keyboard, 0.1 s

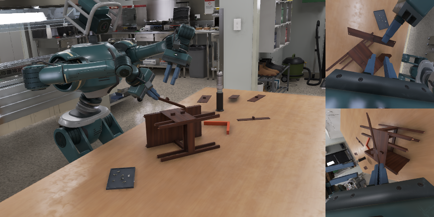R -46 336 1266, 50 69 53, -49 73 -49, 2. L 11 289 1321, -38 89 -27, -84 -21 50, 24. Base. Camera 595, -2 29 96, 100 5 0

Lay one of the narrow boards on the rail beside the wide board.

R> a6 r1 w11 i4 l2 x2 L> a3 f5 s2
